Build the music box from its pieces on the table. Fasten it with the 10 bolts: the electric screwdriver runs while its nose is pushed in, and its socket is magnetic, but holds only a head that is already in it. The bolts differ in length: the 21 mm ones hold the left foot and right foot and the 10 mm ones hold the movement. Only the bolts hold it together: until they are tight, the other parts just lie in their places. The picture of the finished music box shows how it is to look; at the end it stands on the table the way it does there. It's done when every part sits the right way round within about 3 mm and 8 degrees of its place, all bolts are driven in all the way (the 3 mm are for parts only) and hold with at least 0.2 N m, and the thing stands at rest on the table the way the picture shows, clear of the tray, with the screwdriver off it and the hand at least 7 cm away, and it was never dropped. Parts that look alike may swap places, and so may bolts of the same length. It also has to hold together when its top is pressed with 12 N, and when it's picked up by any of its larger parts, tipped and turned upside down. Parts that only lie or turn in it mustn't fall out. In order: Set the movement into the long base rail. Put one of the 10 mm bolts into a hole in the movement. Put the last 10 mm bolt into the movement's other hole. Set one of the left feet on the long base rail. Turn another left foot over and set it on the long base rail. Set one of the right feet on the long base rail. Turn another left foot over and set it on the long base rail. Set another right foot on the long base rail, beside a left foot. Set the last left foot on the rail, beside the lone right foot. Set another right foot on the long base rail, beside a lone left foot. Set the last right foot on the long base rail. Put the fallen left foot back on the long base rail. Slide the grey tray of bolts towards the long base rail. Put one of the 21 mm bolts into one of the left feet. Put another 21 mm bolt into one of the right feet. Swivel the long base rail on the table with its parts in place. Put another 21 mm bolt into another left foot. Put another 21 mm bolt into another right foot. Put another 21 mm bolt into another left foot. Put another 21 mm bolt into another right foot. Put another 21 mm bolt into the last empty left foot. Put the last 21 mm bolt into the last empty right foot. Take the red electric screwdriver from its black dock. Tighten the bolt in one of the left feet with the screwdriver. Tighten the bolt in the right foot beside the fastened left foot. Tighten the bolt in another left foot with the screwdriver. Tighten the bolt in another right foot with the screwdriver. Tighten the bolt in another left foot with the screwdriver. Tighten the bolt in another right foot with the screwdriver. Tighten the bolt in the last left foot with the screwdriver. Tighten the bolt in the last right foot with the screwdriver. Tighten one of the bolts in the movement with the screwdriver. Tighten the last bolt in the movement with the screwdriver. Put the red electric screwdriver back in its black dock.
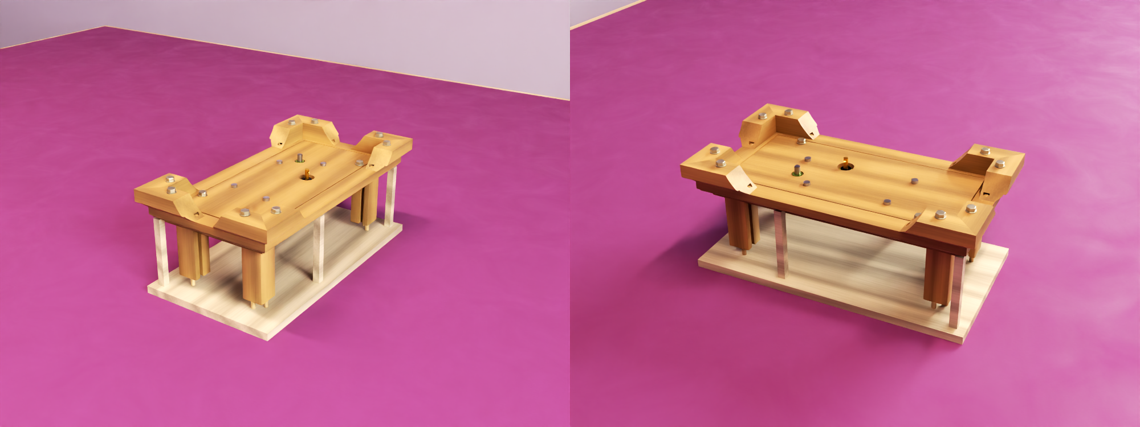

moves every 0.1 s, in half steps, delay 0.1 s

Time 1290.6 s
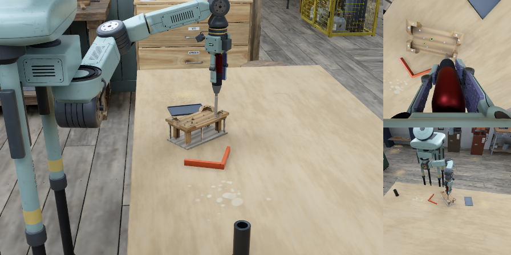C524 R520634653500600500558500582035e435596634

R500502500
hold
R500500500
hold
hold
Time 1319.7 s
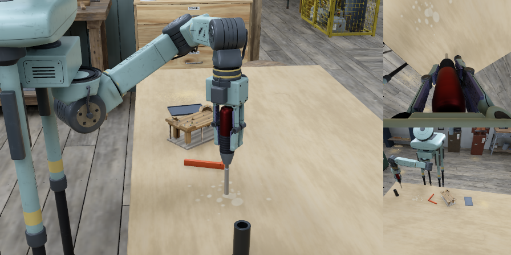C524 R518623497502600495581496442035e494581585

R512494404504530501500
R514498404504528499500
R511498414504524499500
R509496438504518499500e520506431
R505496462502512500500
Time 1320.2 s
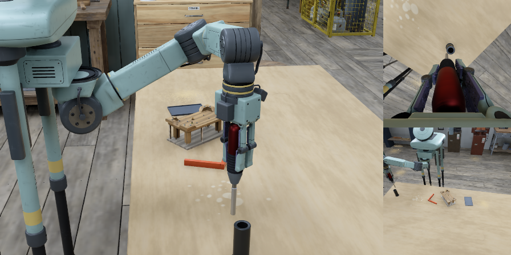C524 R520623475500600500565500424035e502581561

R504498483
hold
hold
hold
hold
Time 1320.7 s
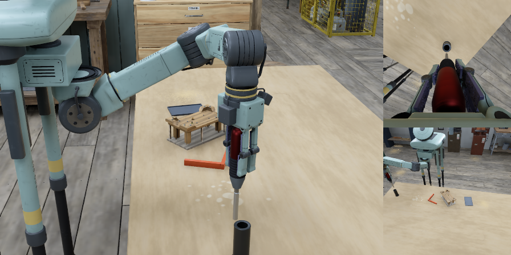C524 R521623472500600500564500423035e502582558

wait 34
R503502505
R512510511498500500500
R518520519496500499500
R519530521
R514534518
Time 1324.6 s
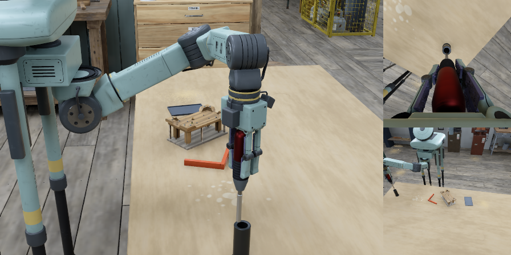C524 R524627476500600498564498423035e503584563

R504536509
R500540502
R498548500
R500554500
R500558500
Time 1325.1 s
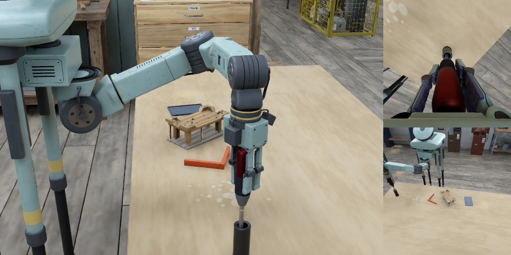C524 R525640477500600498564499423035e505590565

R502552500
R500544500
R502532500
R501522502
R501516502
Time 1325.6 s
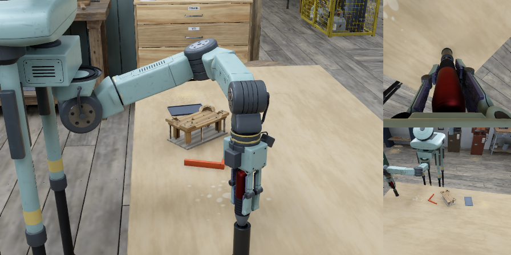C524 R525651477500600498564499423035e506594566

R502512500
R500508500
R500502500500500500500
R500500502
hold
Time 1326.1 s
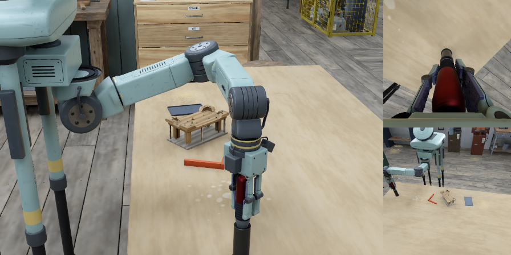C524 R525653477501600498564498423035e506595567

hold
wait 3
R500502502500500500527
hold
hold
hold
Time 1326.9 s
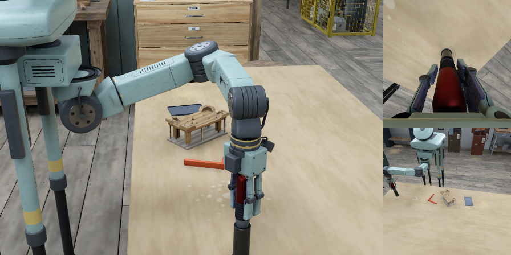C524 R525653477501600497564498423051e506595567

hold
hold
R500498500
R500488500
R505476503500500500513
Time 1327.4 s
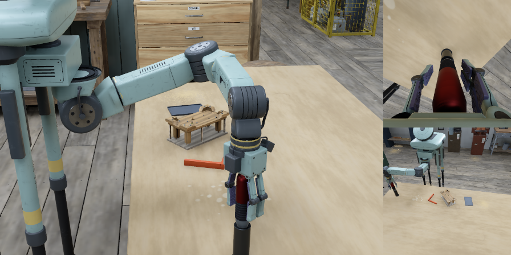C524 R525653477501600497564498423062e506595567

R524470518
R545472534
R554474547
R554478549
R542484539
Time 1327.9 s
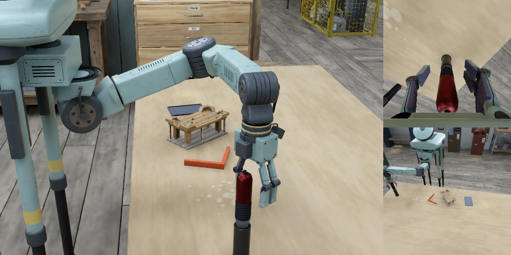C524 R534646484500600497564498423075e505593572

R527490525e498506510
R514496512
hold
hold
hold
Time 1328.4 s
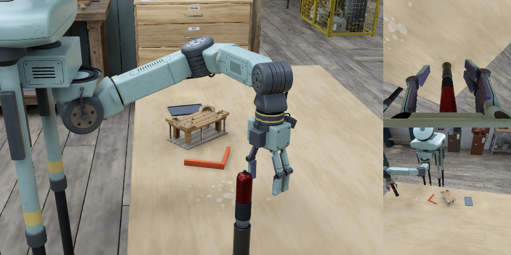C524 R540644489500600497564498423075e504594573

R500500500
hold
hold
hold
hold
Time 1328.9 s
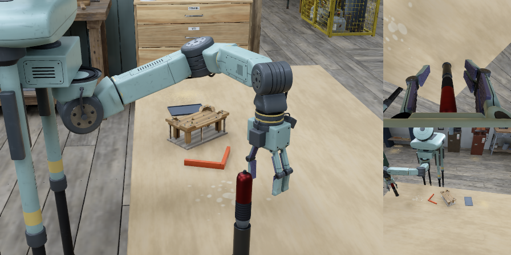C524 R540644489501600498564498423075e504594573

hold
hold
hold
hold
hold
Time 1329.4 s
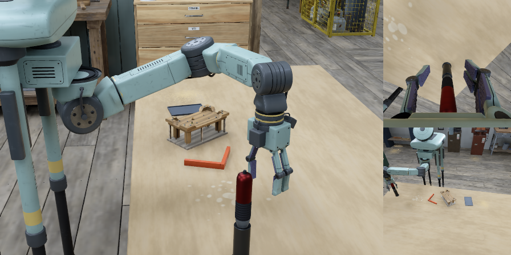C524 R540644489501600498564498423075e504594573

done
